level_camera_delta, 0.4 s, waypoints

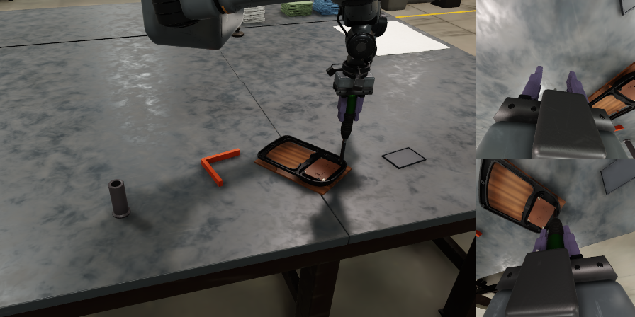R 309 563 1048, 1 100 0, 100 -1 5, 31. L 388 666 1282, 1 100 0, -33 0 -94, 50. Base. Camera 758, 0 56 83, 100 0 0

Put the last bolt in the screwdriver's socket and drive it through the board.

R498506502500500500469 L499500499500499501500 B500500500
